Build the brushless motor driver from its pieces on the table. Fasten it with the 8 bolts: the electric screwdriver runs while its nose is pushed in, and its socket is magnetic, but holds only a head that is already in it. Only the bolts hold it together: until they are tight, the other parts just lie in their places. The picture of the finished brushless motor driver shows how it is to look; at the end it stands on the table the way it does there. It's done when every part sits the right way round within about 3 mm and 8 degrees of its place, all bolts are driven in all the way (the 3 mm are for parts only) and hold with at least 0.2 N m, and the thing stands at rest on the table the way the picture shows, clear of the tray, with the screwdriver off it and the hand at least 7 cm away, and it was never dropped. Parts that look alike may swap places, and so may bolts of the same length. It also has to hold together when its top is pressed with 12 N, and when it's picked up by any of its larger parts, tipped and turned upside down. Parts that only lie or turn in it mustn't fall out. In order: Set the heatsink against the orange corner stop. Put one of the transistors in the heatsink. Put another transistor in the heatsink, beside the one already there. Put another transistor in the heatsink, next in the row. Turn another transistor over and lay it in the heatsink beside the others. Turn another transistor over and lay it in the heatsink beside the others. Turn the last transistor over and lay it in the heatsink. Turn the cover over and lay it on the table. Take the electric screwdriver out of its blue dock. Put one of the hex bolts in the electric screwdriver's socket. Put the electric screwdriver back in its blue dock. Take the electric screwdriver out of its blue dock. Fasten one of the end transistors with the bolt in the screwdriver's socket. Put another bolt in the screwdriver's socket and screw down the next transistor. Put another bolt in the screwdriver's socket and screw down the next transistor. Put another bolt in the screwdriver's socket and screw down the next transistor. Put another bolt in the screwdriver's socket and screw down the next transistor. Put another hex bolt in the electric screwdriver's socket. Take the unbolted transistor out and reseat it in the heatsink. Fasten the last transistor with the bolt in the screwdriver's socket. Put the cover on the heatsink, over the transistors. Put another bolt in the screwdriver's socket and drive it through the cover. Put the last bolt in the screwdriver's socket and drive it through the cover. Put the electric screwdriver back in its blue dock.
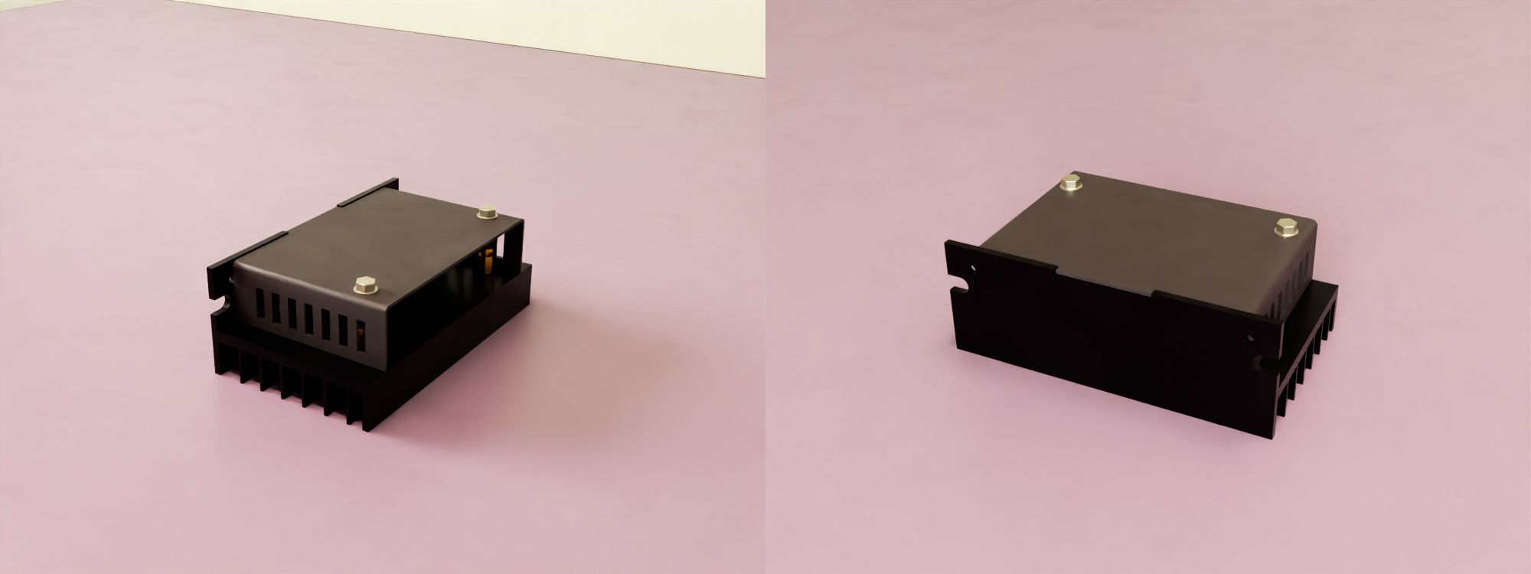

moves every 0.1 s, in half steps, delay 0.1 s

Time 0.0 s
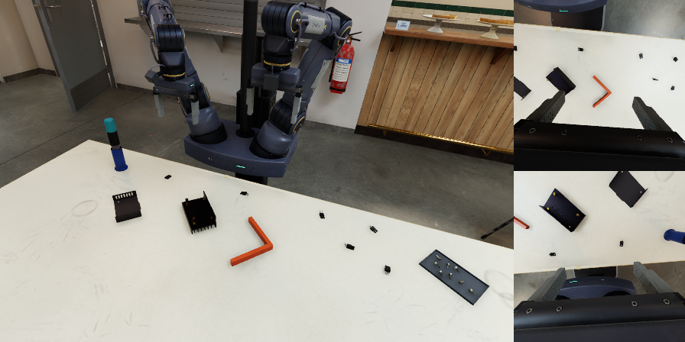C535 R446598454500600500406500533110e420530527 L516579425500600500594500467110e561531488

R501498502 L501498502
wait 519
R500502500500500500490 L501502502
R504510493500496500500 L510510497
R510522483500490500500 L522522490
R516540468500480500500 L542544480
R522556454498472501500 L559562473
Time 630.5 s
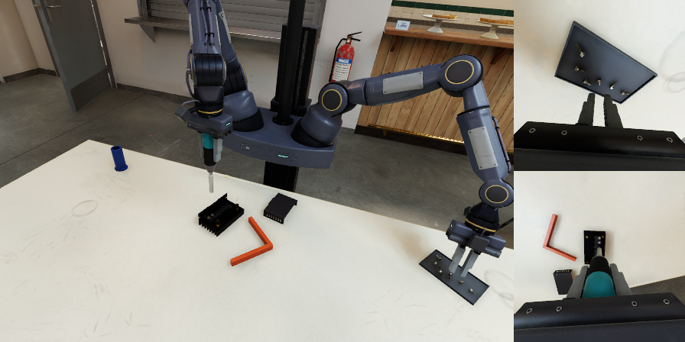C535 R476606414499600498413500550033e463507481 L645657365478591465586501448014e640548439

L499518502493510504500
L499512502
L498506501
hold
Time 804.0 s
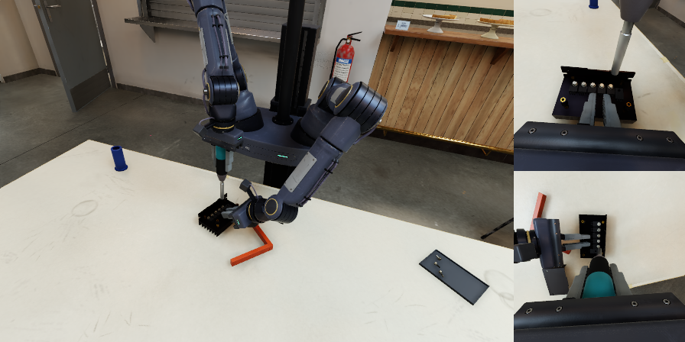C535 R483619424499600498413500550033e467508479 L486658414434557549560500580011e564559402

R502430501 L535454478499500498500
R500446500 L554454470503496495500
R500466500 L569462470507494490500
R500482500 L584476474517486479500
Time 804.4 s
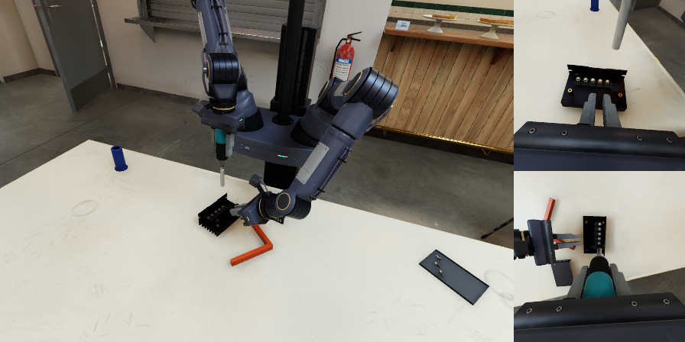C535 R483607424499600498413500550033e466504487 L495650409435558548558498581011e569551404

L595490482526478468500
L602500486531472462500
L608502486530470460500
L610502486528470461500
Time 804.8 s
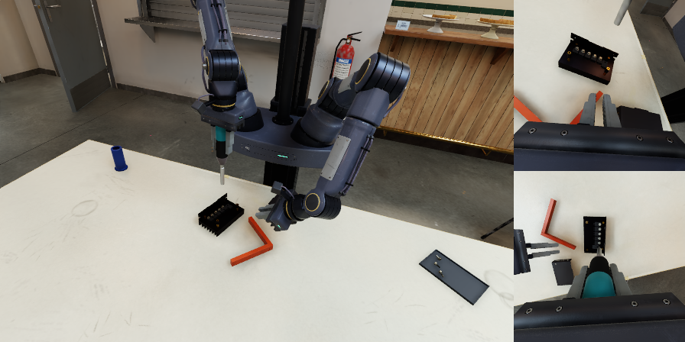C535 R483606423499600498413500550033e466504488 L515648405441564549540471587011e574544407

L610500486526470461500
L612502485526468461500
L610502486525468462500
R501498502 L608502484525468462500
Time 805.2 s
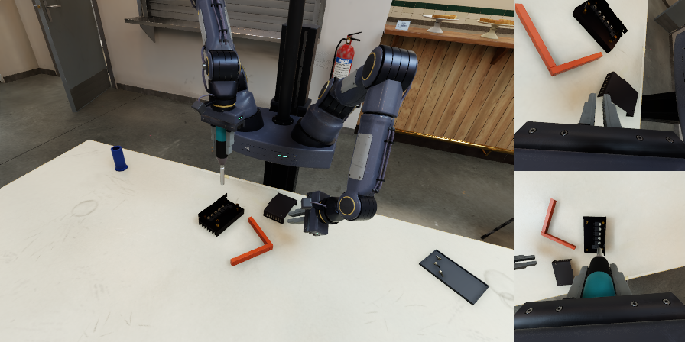C535 R483606423499600498413500550033e466504488 L538649402448569549509447584011e577539410

L610500484524466460500
L608502484522466461500
L608504486520466461500
L610502486520464461500
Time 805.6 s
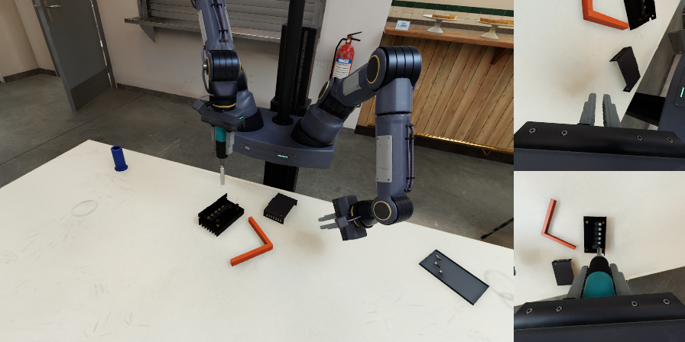C535 R484606423499600498413500550033e466504488 L562649398456575550472436571011e579539410

L612500485520464461500
L612500485518462460500
L608500486516462460500
L607500489514462461500
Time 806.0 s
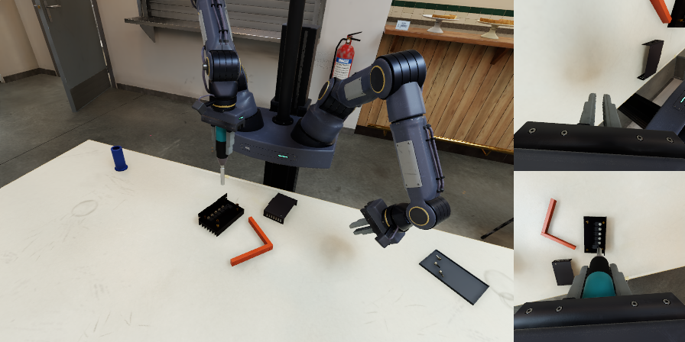C535 R484606423499600498413500550033e466504488 L585649394464579549437440550011e582541409

L607502489514462463500
L609500488512460461500
L610500486512460461500
L608500486510460462500
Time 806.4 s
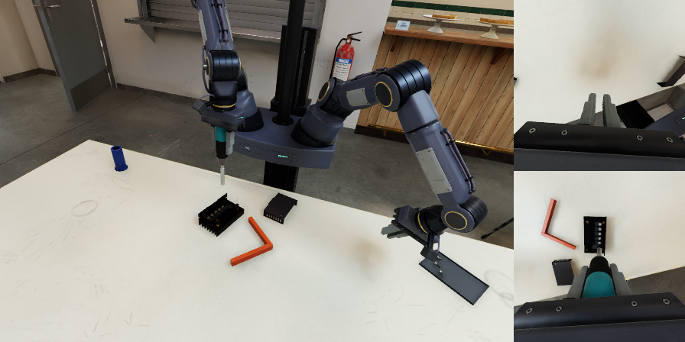C535 R484606423499600498413500550033e466504488 L608650391473583548412458523011e585546407

L610502486508460462500
L612502485508458460500
L608502484506458463500
L594506486505462465500
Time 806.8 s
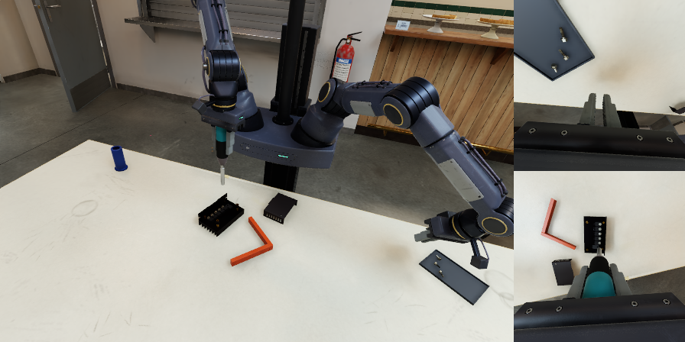C535 R484606423499600498413500550033e466504488 L631650388481586547402483492011e592555404

L578510490502466470500
L546514495501480483500
L521512500
L506506500
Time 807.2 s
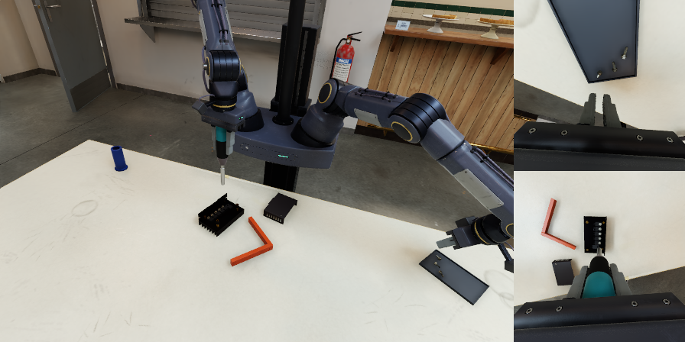C535 R484606423499600498413500550033e466504488 L645653386487588546404500473011e599564403

L502500501
L499498502
hold
hold
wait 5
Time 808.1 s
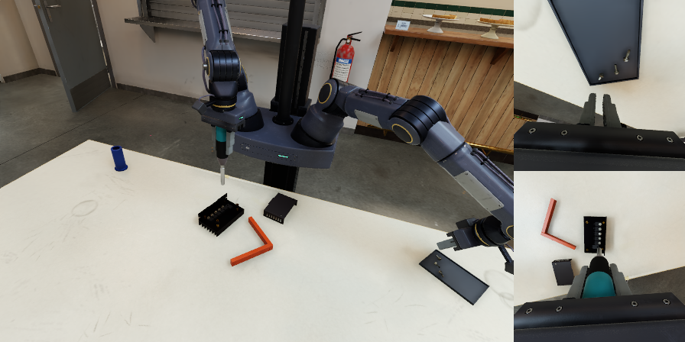C535 R484606423499600498413500550033e466504488 L645653385487588546404500473011e600565403

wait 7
L499502502500502500500
L497510505499504498500
L498524507499504498500
L500536506498506501500
L502536506498506501500
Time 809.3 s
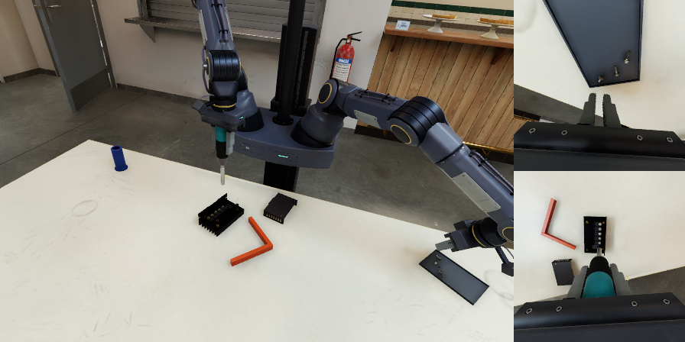C535 R484606423499600498413500550033e466504488 L645656386488588546403500475011e599566403

L501524504
L499512502
L498504501500500500500
L498498501
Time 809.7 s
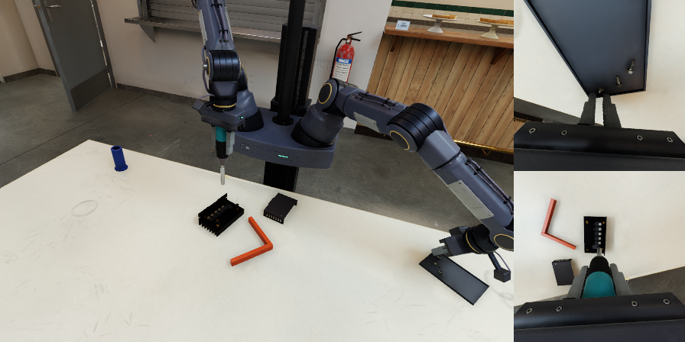C535 R484606423499600498413500550033e466504488 L645662386489588546403500478011e600569402

hold
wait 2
L499498502
L499502502
L499506502
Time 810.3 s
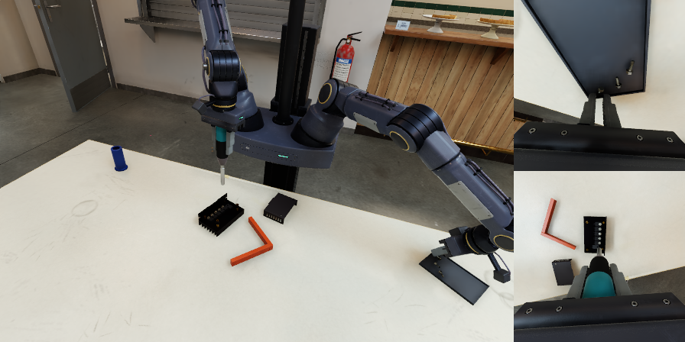C535 R484606423499600498413500550033e466504488 L645662386489588546403500478011e600570402

L501508502
L500508500
hold
L499498502
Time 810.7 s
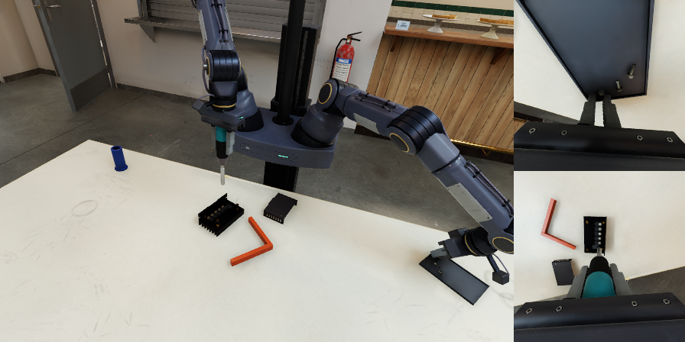C535 R484606423499600498413500550033e466504488 L645664386489588546403500478011e600571402

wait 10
L499498502500500500489
hold
hold
hold
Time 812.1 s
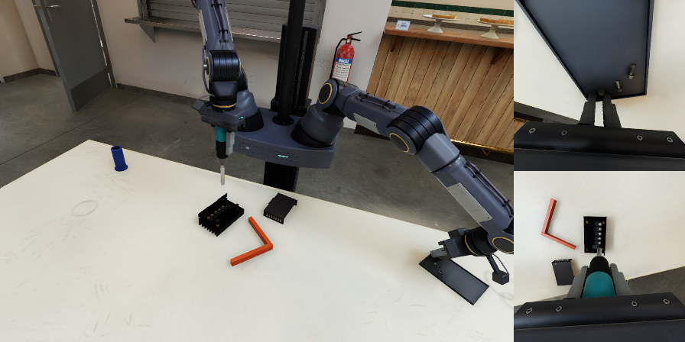C535 R484606423499600498413500550033e466504488 L645664386489588546403500478011e600571402

hold
hold
L499494502
L499488502
